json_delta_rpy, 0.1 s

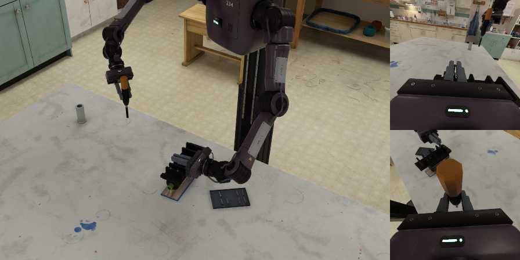R 487 -220 238, 19 74 -65, 97 -25 0, 28. L 503 160 153, 42 -91 -6, -91 -42 3, 6. Base. Camera 1302 1258 1332, -50 -62 -61, -78 62 1

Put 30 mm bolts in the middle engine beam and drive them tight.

{"right": {"position": {"x": -0.5, "y": 0.3, "z": 0.3}, "grip": 0.00}, "left": {"grip": 0.03}}
